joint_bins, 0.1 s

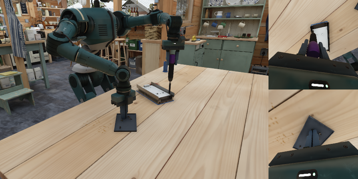R joints 70 52 -96 82 -100 68 -136, 485 -331 16, 0 0 -100, 20 98 0, 2. L joints 98 1 -104 52 -75 84 -3, 568 1 219, 0 0 -100, -79 -62 0, 35. Torso joints 398. Base. Camera 939 -918 436, -52 77 -36, 83 56 0

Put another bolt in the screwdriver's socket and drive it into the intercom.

129 129 129 129 131 130 128 1 128 128 128 127 128 128 128 0 128 128 128 128
